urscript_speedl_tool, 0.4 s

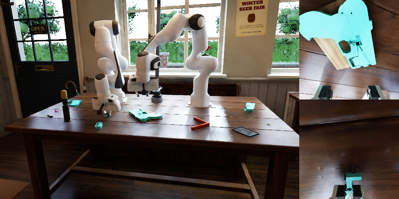R -303 454 1373, 6 98 21, -95 -1 30, 10. L -54 316 1340, -5 97 26, -99 -2 -11, 50. Camera 474, -1 25 97, 100 2 0

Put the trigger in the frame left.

speedl(in_tool([-0.029, -0.004, -0.091, 0.15, -0.05, -0.14]), a=5) # right
rq_move(255) # right
speedl(in_tool([-0.033, 0.036, -0.036, -0.17, -0.06, 0.49]), a=5) # left
rq_move(96) # left
